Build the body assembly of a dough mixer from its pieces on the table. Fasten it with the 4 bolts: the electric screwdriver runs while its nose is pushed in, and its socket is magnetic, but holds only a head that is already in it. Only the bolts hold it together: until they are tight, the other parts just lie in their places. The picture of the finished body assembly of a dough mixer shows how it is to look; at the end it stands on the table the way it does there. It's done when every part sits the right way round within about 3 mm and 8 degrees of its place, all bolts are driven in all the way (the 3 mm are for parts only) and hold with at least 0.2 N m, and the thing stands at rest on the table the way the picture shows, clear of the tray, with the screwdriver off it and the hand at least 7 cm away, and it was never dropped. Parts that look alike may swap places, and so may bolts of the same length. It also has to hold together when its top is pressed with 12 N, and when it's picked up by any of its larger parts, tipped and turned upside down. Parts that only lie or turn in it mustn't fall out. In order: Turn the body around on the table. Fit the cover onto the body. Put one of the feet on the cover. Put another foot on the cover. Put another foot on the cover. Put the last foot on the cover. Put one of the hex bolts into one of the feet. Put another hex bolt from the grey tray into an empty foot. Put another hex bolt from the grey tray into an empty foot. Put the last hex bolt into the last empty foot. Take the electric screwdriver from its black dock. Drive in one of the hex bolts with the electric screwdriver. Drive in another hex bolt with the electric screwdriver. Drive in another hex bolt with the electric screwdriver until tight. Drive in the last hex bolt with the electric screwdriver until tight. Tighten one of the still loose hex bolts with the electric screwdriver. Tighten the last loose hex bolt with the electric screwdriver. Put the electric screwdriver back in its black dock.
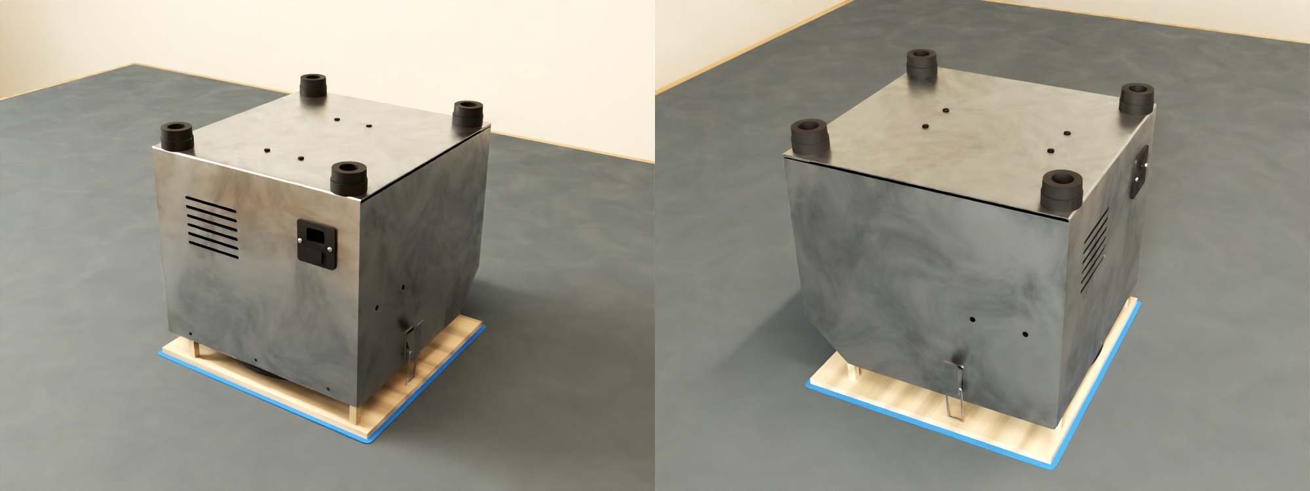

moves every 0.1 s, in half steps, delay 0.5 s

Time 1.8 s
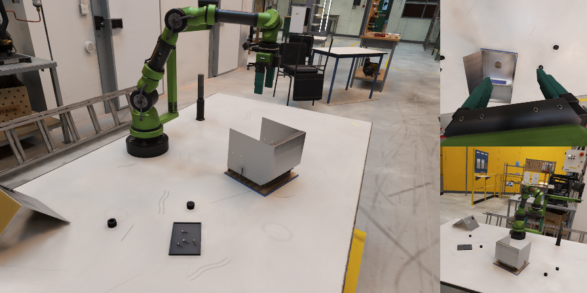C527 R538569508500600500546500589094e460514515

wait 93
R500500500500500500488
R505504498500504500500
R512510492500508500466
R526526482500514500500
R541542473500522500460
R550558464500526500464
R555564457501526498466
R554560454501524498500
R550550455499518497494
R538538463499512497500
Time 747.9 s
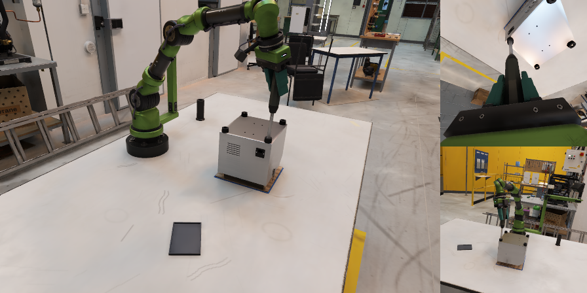C527 R541555455531593518450500586033e464522491

hold
hold
hold
hold
hold
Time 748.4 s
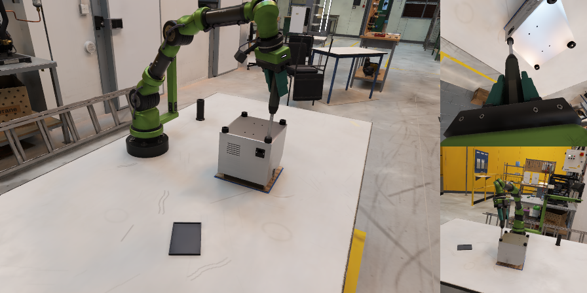C527 R541555455531593518450500586033e464522491

hold
R500504500
R502502501
R502500501
R503500499
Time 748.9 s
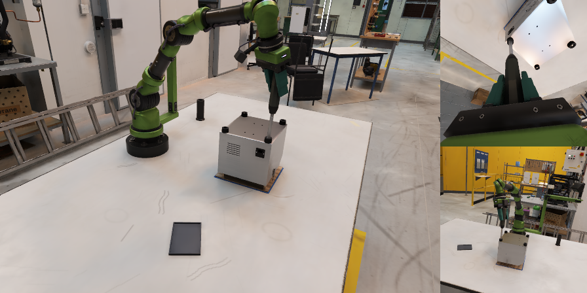C527 R541555455531593518450500586033e464522491

R501500498
hold
hold
hold
hold
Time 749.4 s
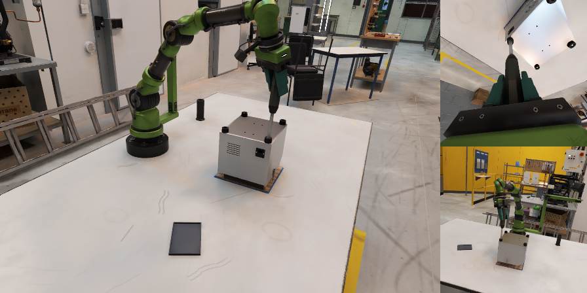C527 R541555455530594518450500586033e465523491

hold
hold
hold
hold
hold
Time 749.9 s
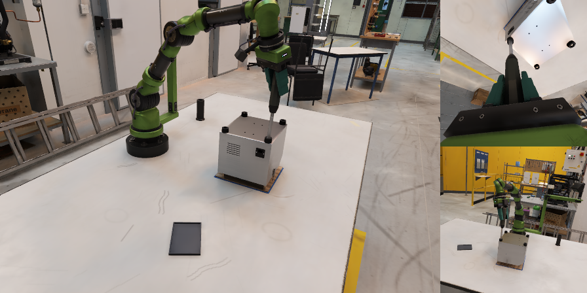C527 R541555455530594518450499586033e465523490

hold
hold
hold
hold
hold
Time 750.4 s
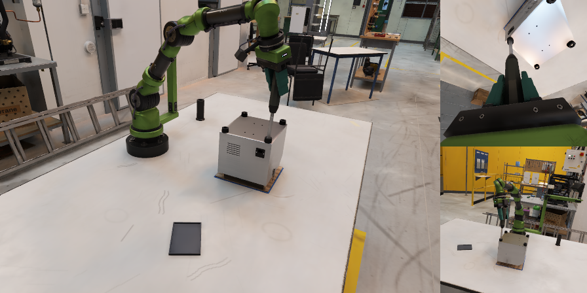C527 R541555455530594518450499586033e465523490

hold
hold
hold
hold
hold
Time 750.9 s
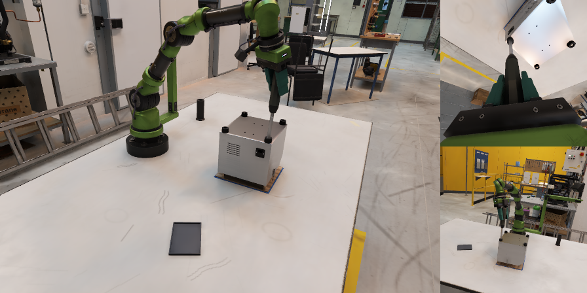C527 R541555455530594518450499586033e465523490

hold
hold
hold
hold
hold
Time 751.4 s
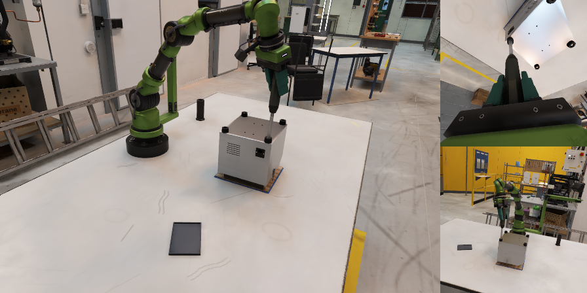C527 R541555455530594518450499586033e465523490

hold
hold
hold
hold
hold
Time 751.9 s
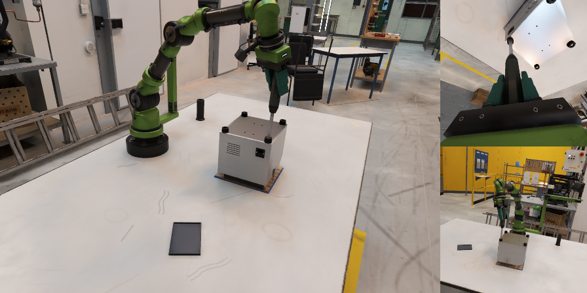C527 R541555455530594518450499586033e465523490

hold
hold
hold
hold
hold
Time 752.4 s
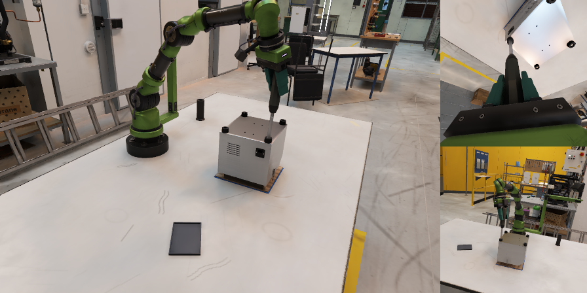C527 R541555455530594518450499586033e465523490

hold
hold
hold
hold
hold
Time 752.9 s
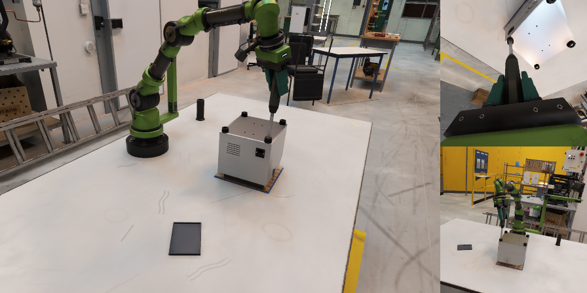C527 R541555455530594518450499586033e465523490

hold
hold
hold
hold
hold
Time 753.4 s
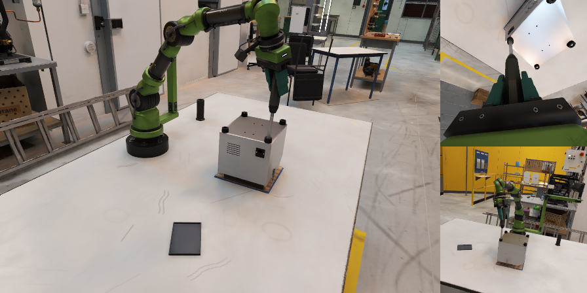C527 R541555455530594518450499586033e465523490

hold
hold
hold
hold
hold
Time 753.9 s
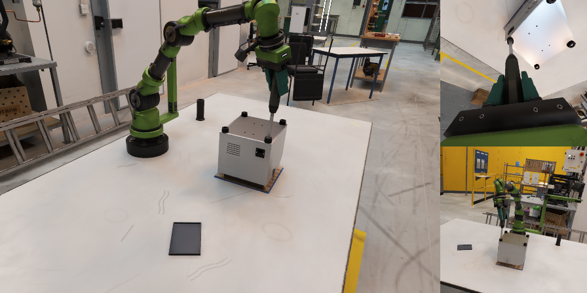C527 R541555455530594518450499586033e465523490

hold
hold
hold
R500498500
R500494500
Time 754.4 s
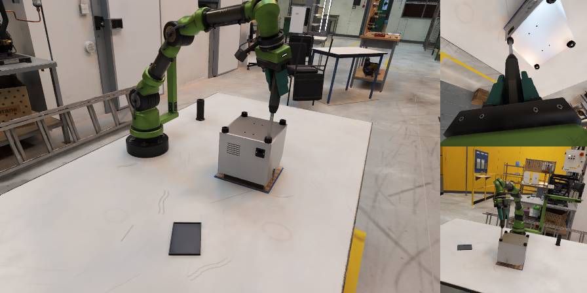C527 R541555455530594518450499586033e465523490

R500484500
R499466502
R499458508498498499500
R501466524500492500500
R508478546501486498500
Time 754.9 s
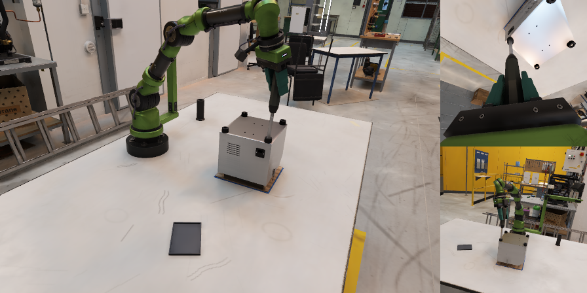C527 R541555455530594518450499586033e465523490

R515494566501480498500
R523502580503478499500
R530502584503480499500e504494523
R536496585501482498500
R543488583501482498500
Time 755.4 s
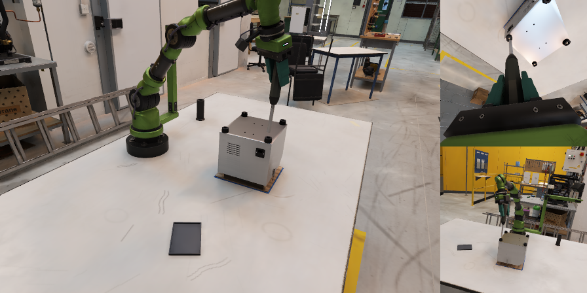C527 R541547458529594519446500584033e467524490

R545486577503484499500
R541488567503488499500
R534494552501492498500
R522500532501496498500
R511502517
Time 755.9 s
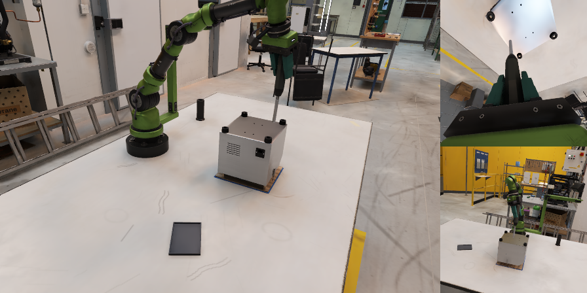C527 R548547477527593524433500574033e468522496

R504500506500498500500
hold
hold
hold
hold
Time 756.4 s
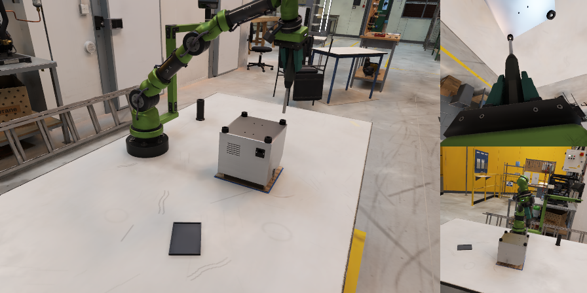C527 R558545494525593528426500567033e478529499

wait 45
R500504500
R500512500
R499520502497500501500
R499522502497500503500
R500520500
R500516500
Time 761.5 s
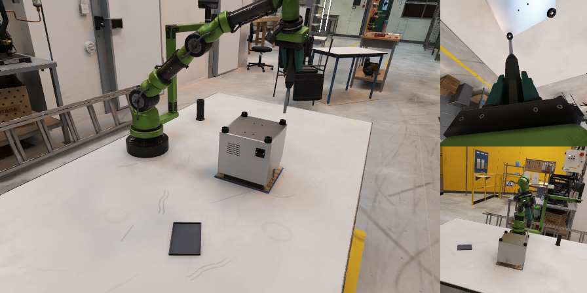C527 R558546494525593528425500567033e479530499

R500510500
R500508500
R498504499
R498502499
hold
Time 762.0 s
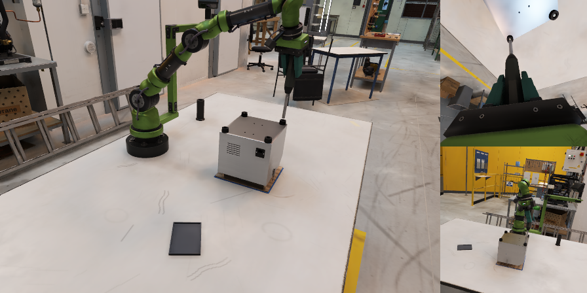C527 R558551494523593527425500567033e477527501

R500500500
hold
hold
R500498500
hold
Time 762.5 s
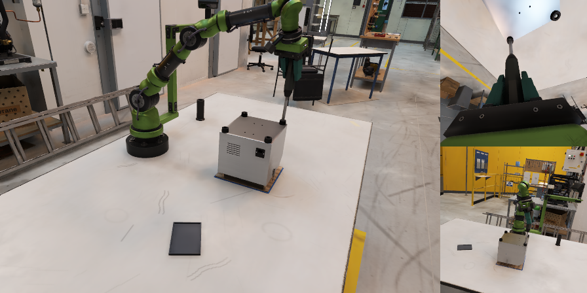C527 R558553494524593527426500567033e475526502

R499502497
R499504497
R499506497
R500508500
R498506499
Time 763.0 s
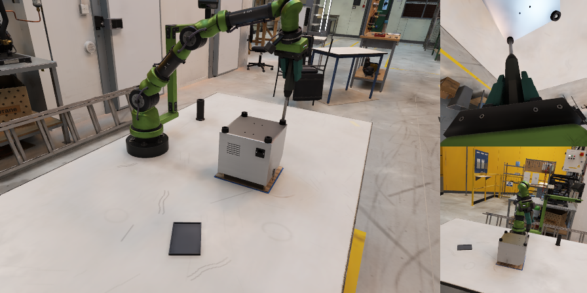C527 R558553494523593527426500567033e475526502

R500508500497500501500
hold
hold
R499506497
hold
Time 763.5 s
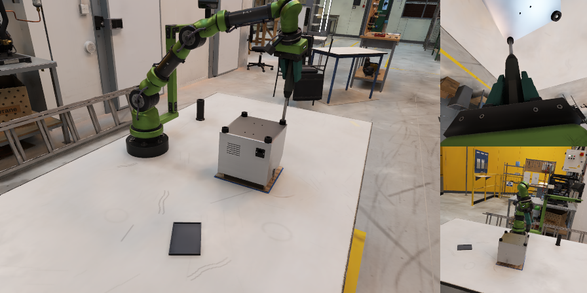C527 R558554494524593527426500567033e474525502

hold
hold
hold
R501508498
hold
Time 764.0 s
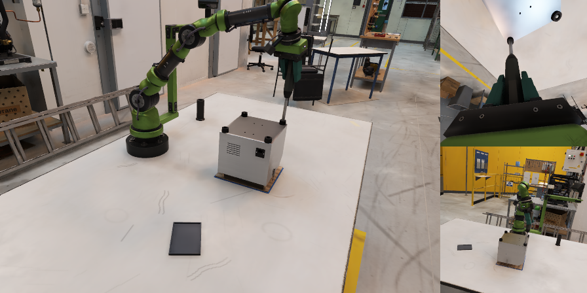C527 R558554494524593527426500567033e474525502

hold
hold
hold
R499508497
hold
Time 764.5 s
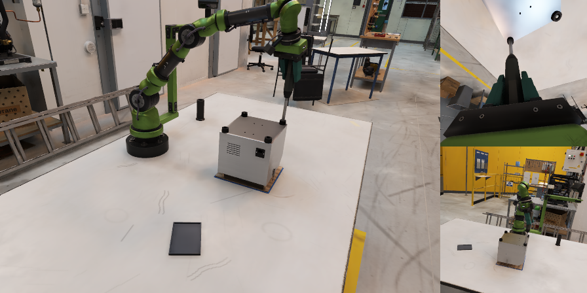C527 R558554494524593527426500567033e474525502

hold
hold
hold
hold
R499508497
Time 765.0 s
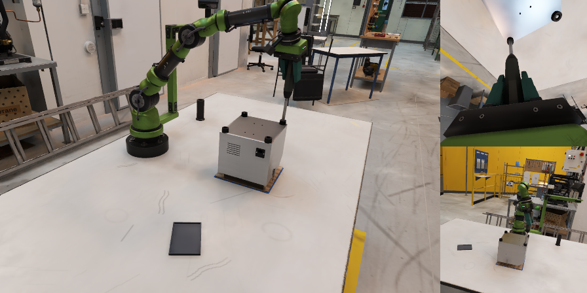C527 R558554494524593527425500567033e474525502

hold
hold
R501508498
hold
hold
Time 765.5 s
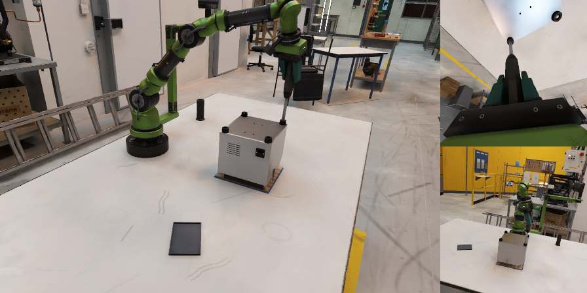C527 R558554494524593527425500567033e474525502

hold
hold
hold
hold
hold
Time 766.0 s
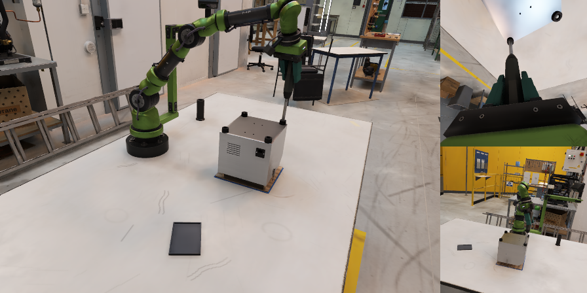C527 R558555494524593527425500567033e474525502

R501508496
hold
R501508498
hold
hold
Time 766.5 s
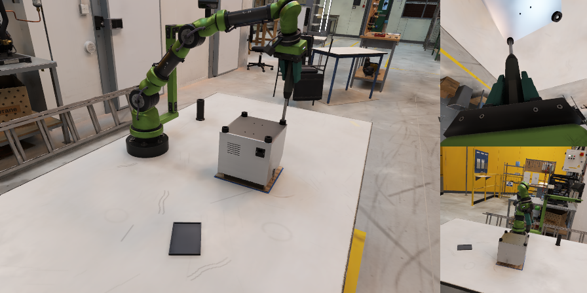C527 R558555494524593527425500566033e474525502

hold
hold
R501504498
R501502498
R501500498
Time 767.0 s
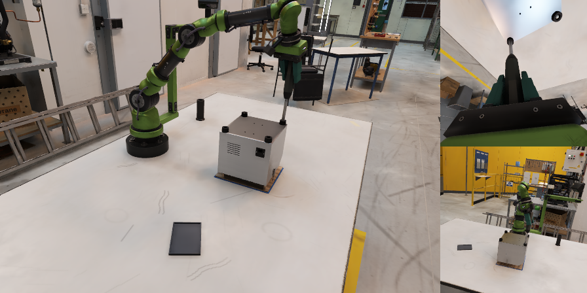C527 R558555494524593527425500567033e474525502

R501500498
hold
hold
hold
hold
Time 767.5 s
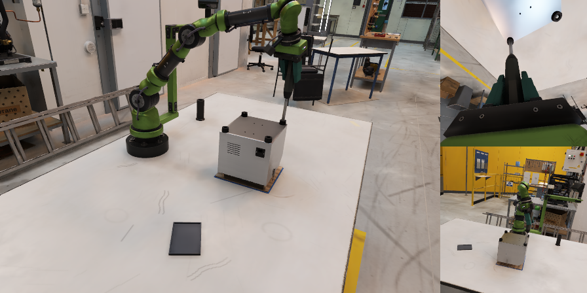C527 R558554494524593527425500567033e474525502

hold
hold
hold
hold
hold
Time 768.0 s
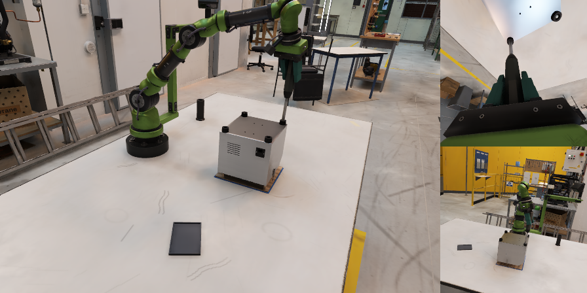C527 R558554494524593527425500567033e475525502

hold
hold
hold
hold
hold
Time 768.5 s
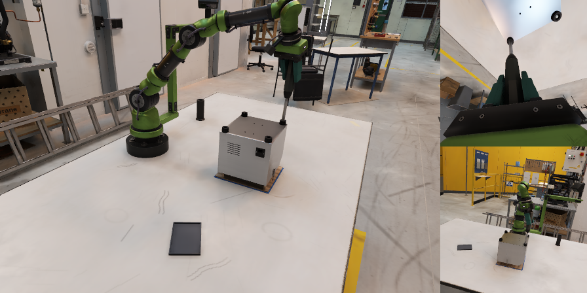C527 R558554494524593527426500567033e475525502

hold
hold
hold
hold
hold
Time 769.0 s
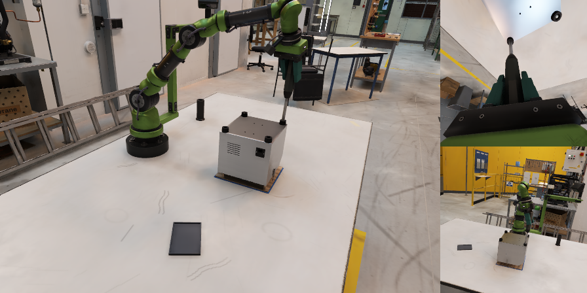C527 R558554494524593527426500567033e475525502

hold
hold
hold
hold
hold
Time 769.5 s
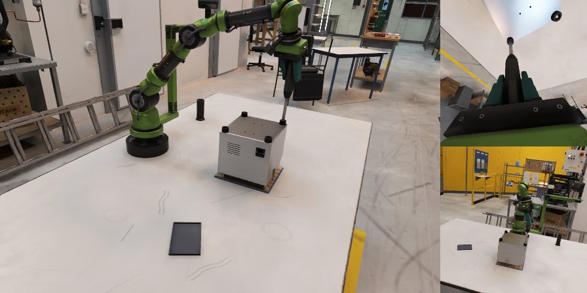C527 R558554494524593527426500567033e475525502

hold
hold
hold
hold
hold
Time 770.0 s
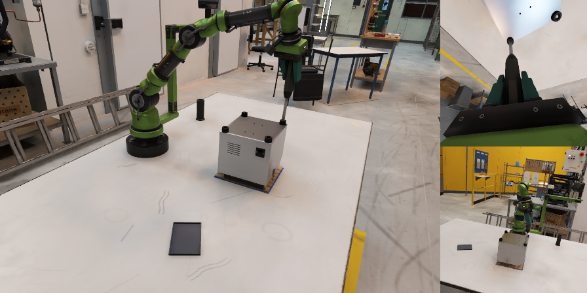C527 R558554494524593527426500567033e475525502

hold
hold
hold
hold
hold
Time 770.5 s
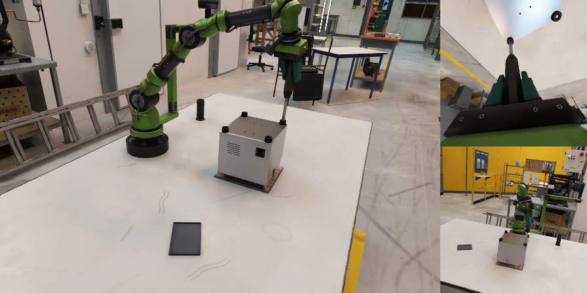C527 R558554494524593527426500567033e475525502

hold
hold
hold
hold
hold
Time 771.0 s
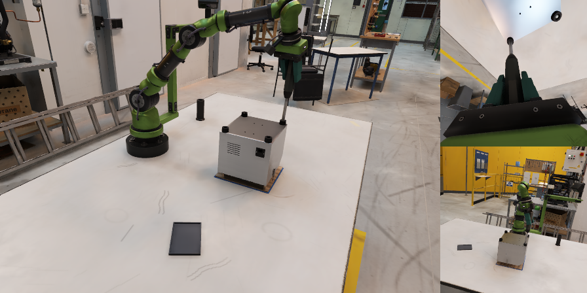C527 R558554494524593527426500567033e475525502

hold
hold
hold
hold
hold
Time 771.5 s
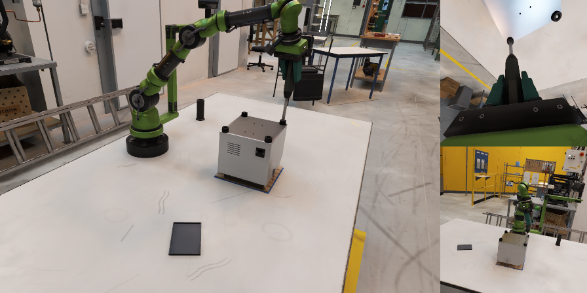C527 R558554494524593527426500567033e475525502

hold
hold
hold
hold
hold
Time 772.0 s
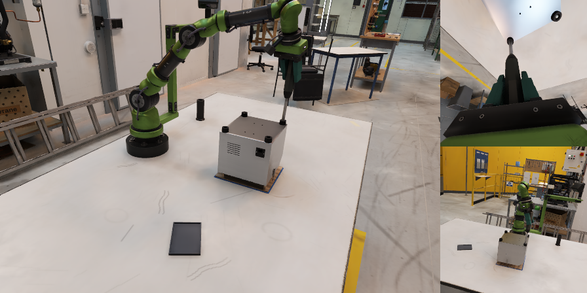C527 R558554494524593527426500567033e475525502

hold
hold
hold
R501498498
R500490500
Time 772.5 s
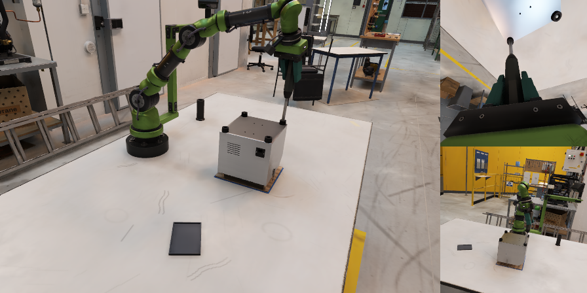C527 R558554494524593527426500567033e475525502

R498478499
R495458502
R484456509
R466462517
R446472524503498499500
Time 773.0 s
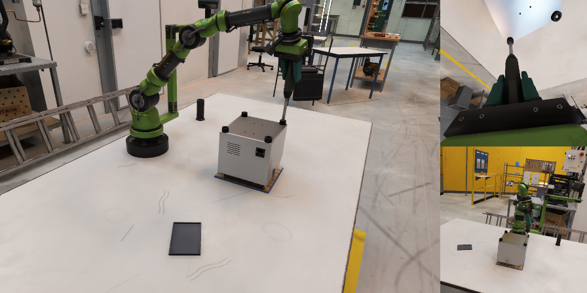C527 R558554494523593527425499567033e475526502

R426484531503496499500e404434525
R414494535500494500500
R408498539500492500500
R414500540502492501500
R426502536503492499500
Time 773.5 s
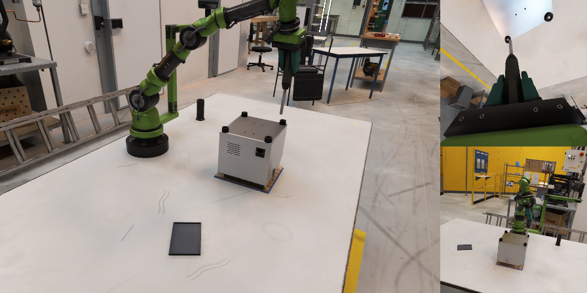C527 R553545496524594526426500567033e469521504

R444502530
R468502517502496501500
R486502509
R497502503
hold
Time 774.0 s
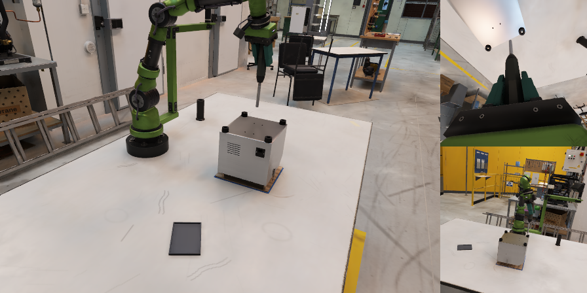C527 R531545506523593529422500562033e443509513

hold
R500498500
hold
hold
hold
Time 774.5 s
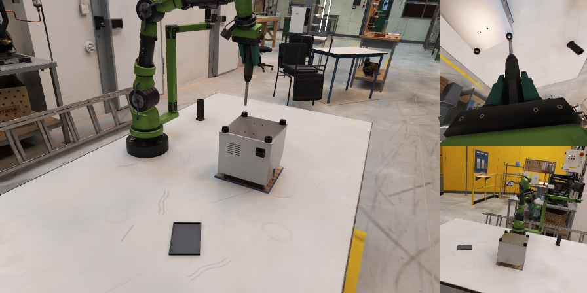C527 R525546510523593530420500560033e439508515

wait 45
R500500500
R500506500498500499500
R500514500497500501500
R502520501497500503500
R502524501
R502520501
R500512500
R500508500
R500506500
